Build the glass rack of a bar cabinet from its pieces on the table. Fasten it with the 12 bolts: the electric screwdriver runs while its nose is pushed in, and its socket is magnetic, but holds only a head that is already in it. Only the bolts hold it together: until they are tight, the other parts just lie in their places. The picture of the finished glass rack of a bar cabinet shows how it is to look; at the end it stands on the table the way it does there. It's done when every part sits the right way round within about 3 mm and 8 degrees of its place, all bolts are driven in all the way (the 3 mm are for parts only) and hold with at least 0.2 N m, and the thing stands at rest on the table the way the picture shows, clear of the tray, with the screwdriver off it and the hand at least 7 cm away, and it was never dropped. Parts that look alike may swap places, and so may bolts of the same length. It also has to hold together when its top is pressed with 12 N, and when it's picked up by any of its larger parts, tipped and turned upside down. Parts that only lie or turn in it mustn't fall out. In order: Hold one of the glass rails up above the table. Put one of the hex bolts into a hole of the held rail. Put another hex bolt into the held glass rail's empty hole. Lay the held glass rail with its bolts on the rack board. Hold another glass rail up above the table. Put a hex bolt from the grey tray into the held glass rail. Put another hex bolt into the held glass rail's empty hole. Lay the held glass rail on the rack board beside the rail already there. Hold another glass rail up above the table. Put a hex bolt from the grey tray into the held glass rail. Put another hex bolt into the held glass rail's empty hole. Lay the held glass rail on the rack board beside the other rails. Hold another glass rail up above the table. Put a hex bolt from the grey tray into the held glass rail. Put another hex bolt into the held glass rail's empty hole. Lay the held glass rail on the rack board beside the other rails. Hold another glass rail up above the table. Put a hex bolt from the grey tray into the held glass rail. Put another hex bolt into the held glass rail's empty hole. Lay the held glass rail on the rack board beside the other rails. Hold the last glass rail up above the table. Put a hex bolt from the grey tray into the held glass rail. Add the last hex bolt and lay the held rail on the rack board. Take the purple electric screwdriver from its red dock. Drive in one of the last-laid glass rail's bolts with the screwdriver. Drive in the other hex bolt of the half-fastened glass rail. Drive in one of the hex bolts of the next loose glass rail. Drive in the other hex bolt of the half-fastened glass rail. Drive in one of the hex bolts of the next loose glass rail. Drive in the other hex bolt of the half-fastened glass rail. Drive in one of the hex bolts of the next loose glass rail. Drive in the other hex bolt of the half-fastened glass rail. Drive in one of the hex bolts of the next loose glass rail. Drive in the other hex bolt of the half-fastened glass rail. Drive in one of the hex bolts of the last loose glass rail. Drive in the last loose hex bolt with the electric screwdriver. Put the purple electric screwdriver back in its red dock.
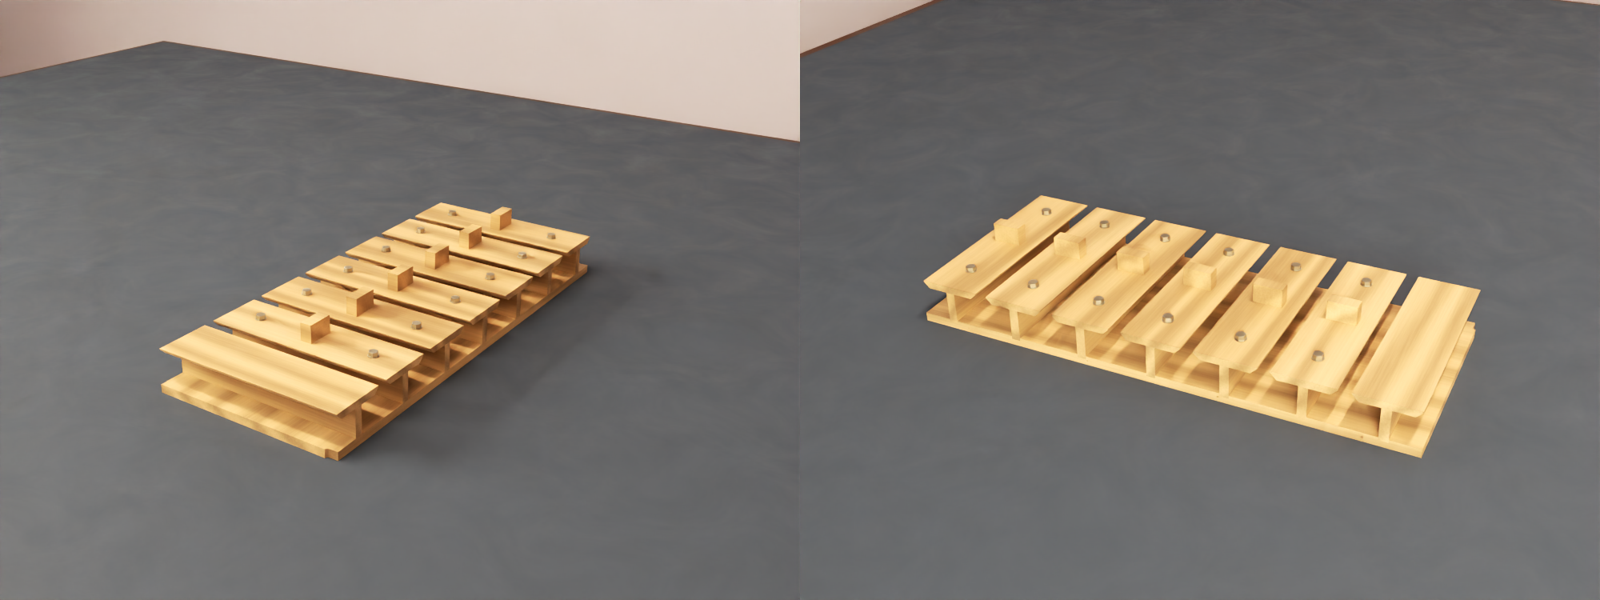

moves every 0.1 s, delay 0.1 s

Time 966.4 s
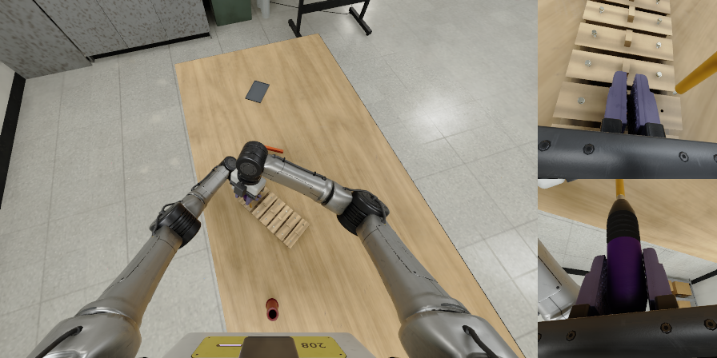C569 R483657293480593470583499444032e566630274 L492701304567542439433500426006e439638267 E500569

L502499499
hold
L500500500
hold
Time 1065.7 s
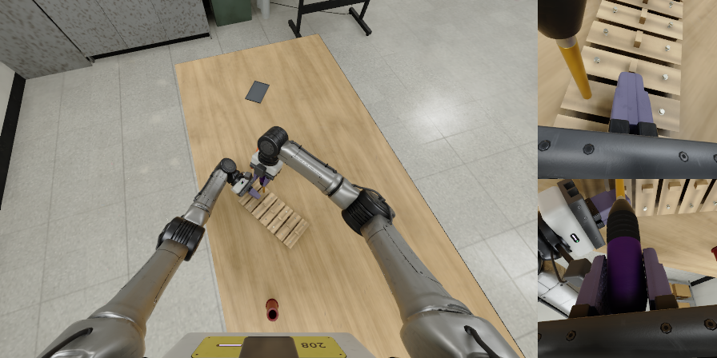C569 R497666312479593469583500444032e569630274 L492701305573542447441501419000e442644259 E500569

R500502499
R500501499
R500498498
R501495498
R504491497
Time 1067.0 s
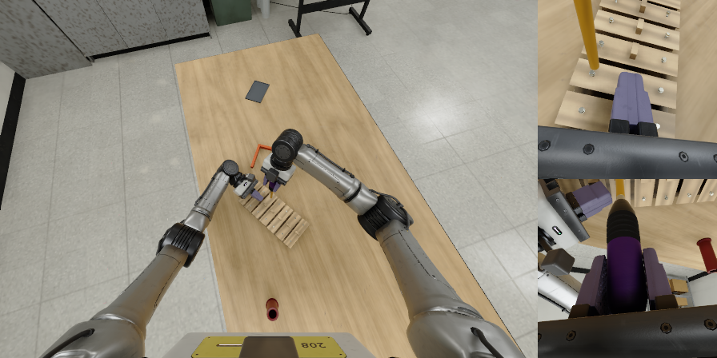C569 R507661304477592467583501444032e583631271 L496699301573543447441500419000e441648253 E500569

R502499499 L511501491
L507501494
L504502496
L502503499
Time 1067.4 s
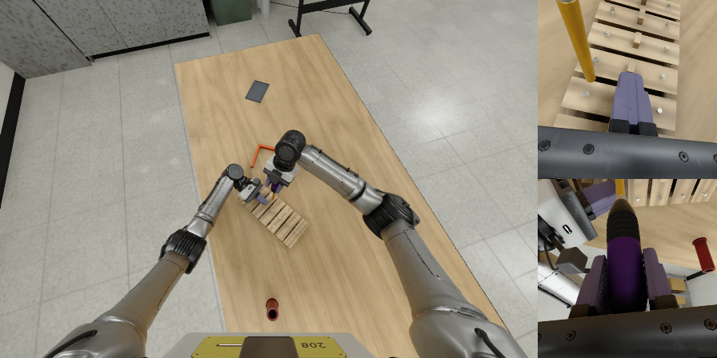C569 R508660303477591467583500444032e584630271 L500700298573543447441500419000e442650250 E500569

L500506500
L499506501
hold
hold
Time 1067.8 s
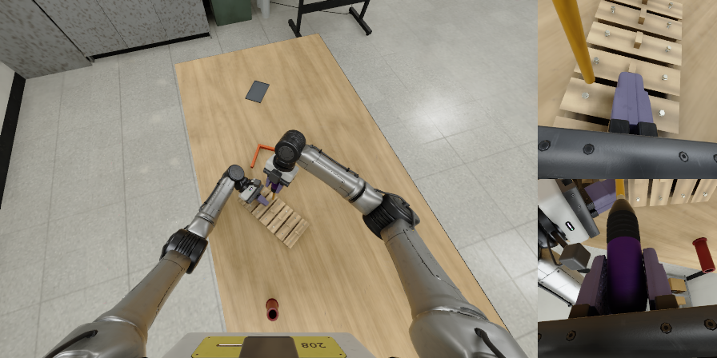C569 R508660304477592467583500444032e584630271 L501701298573542447441500419000e443649251 E500569

hold
hold
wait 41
R500500500
R499501502
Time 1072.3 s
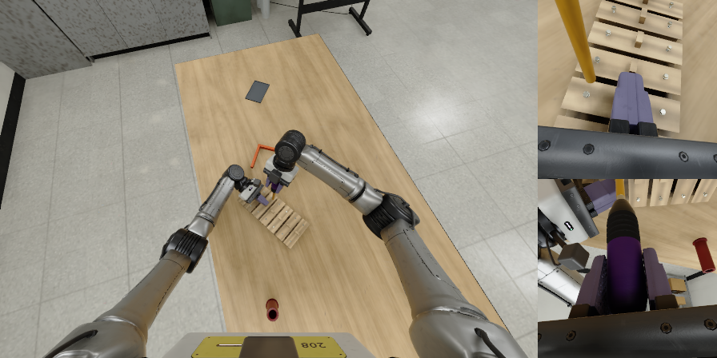C569 R508660304477591467583500444032e584630271 L501701298573542447441500419000e443649251 E500569

R497503504
R496503505
R497503504
R498503503
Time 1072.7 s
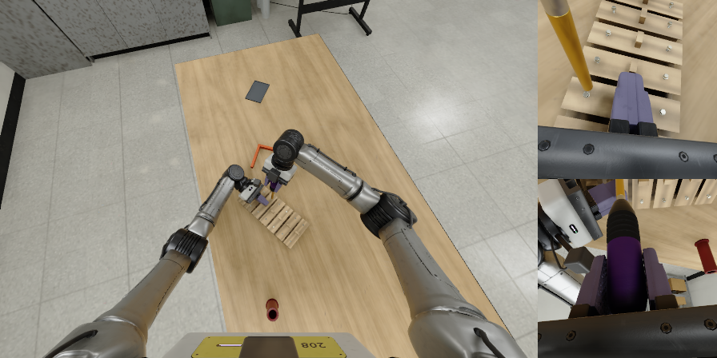C569 R507662305477591467583500444032e582630272 L501701298573542447441500419000e443649251 E500569

R499503501
hold
R500501500
R500500500
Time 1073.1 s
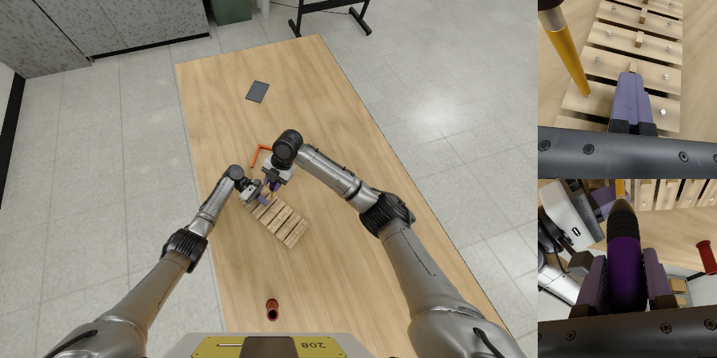C569 R507663306477592467583500444032e582630272 L501701298573542447441500419000e443649251 E500569

hold
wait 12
R500501500
R500502500
R500502499
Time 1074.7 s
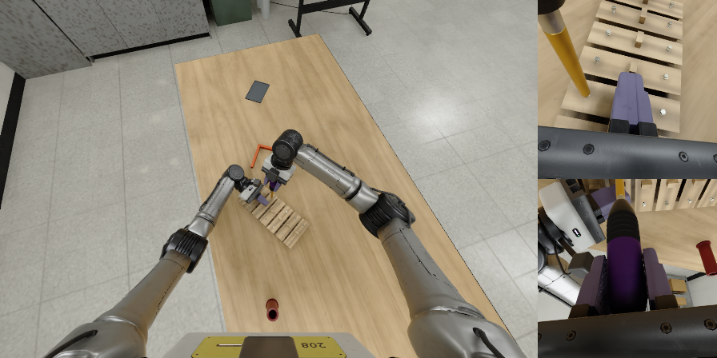C569 R507663306477591467583500444032e581630272 L501701298573542447441500419000e443649251 E500569

R499502499
R499504500
R500505500
R501506499
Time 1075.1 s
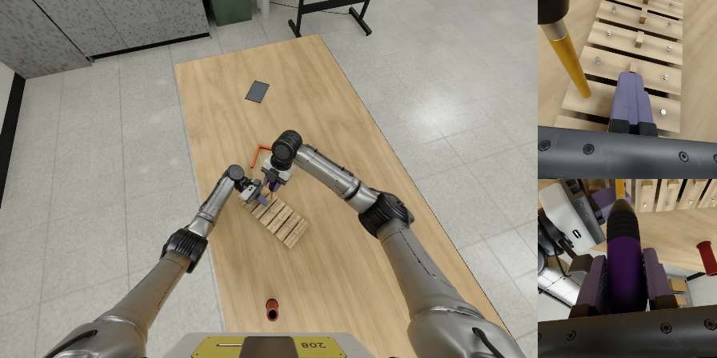C569 R506664306477591466583500444032e581630272 L501701298573542447441500419000e443649251 E500569

R501505498
hold
R500503497501500499500
R499503496
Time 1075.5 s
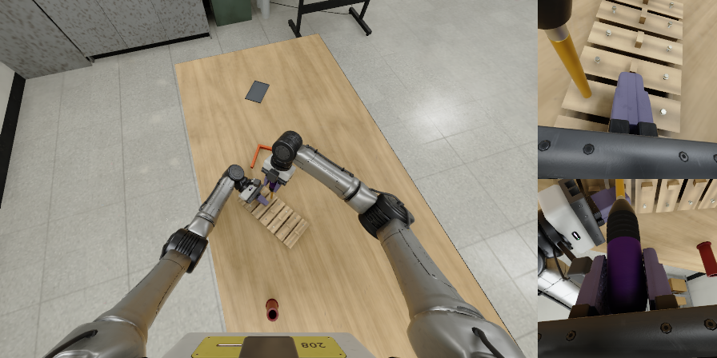C569 R506665306477591466583500444032e581631271 L501701298573542447441500419000e443649251 E500569

R498503496502500498500
R498503496
R498503496501500498500
R498503496501500499500
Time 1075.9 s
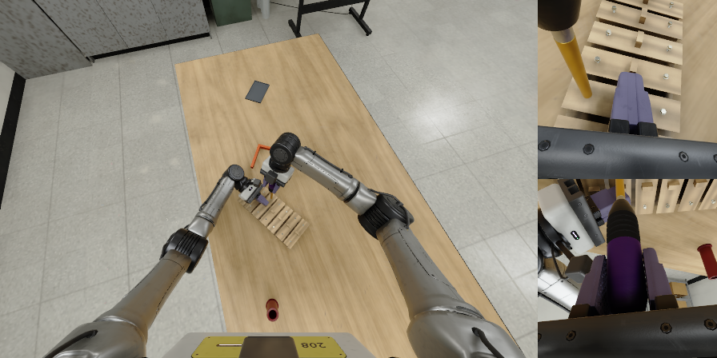C569 R505665305479593469583500444032e581631271 L501701298573542447441500419000e443649251 E500569

R498503496501500499500
R498503497501500499500
R499503497501500499500
hold
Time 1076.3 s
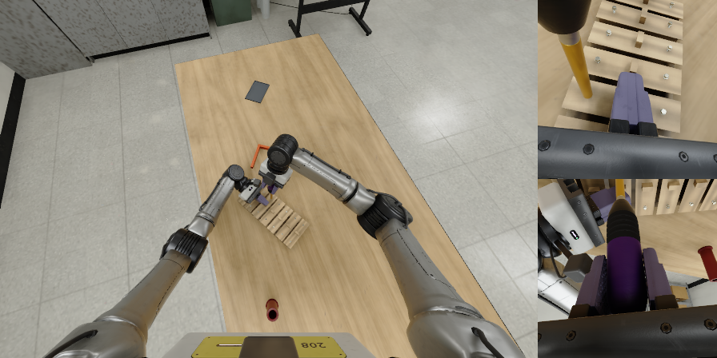C569 R505665304481594470583499444032e580631271 L501701298573542447441500419000e443649251 E500569

hold
hold
R501504498
hold
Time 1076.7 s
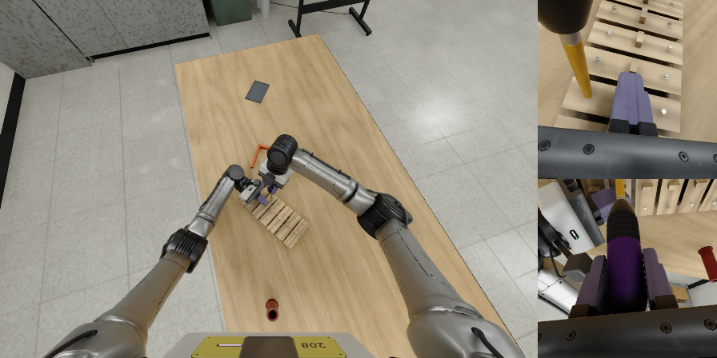C569 R505665304481594471583499444032e580631271 L501701298573542447441500419000e443649251 E500569

hold
R500504499
hold
hold
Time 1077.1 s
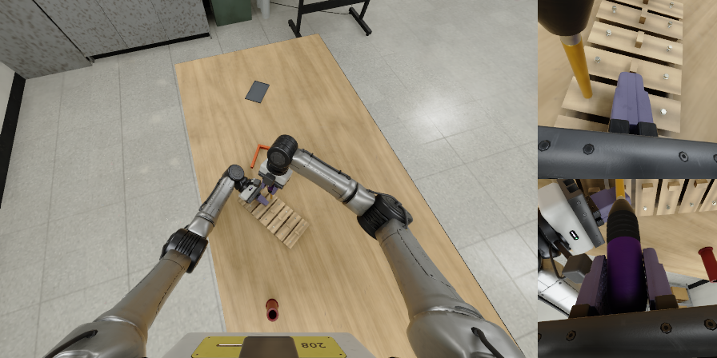C569 R505665304481594471583499444032e580631271 L501701298573542447441500419000e443649251 E500569

R501504498
hold
hold
hold
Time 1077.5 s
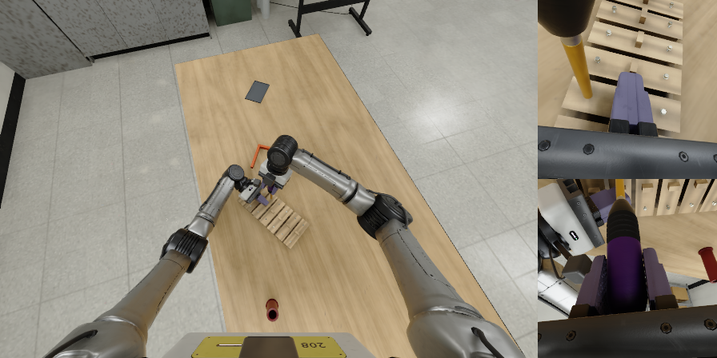C569 R505665304481594471583499444032e580631271 L501701298573542447441500419000e443649251 E500569

R500505499
hold
R500504498
hold
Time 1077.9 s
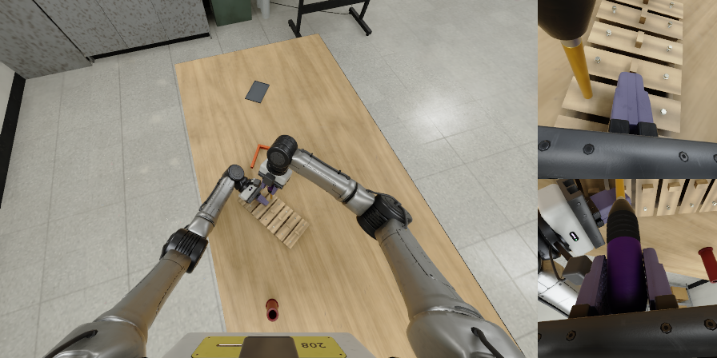C569 R505666304481594470583499444032e580631271 L501701298573542447441500419000e443649251 E500569

hold
R501505498
hold
hold
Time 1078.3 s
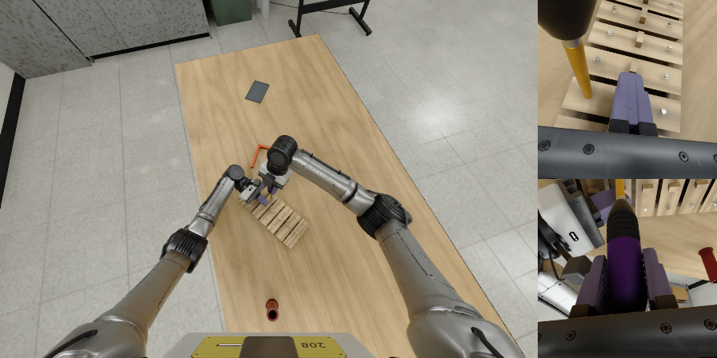C569 R505666304481594471583499444032e580631271 L501701298573542447441500419000e443649251 E500569

R500504499
R500505499
hold
hold
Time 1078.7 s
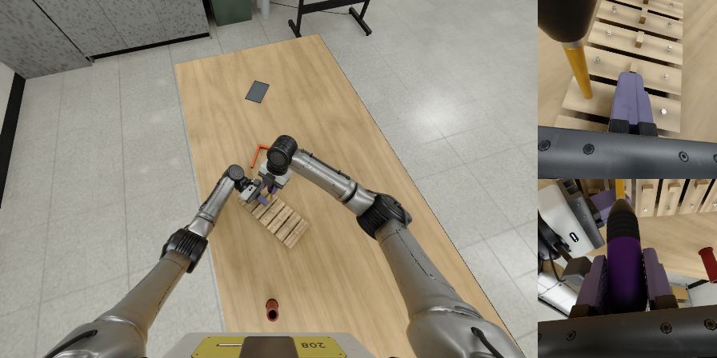C569 R505666304481594470583499444032e580631271 L501701298573542447441500419000e443649251 E500569

R501504498
hold
hold
hold
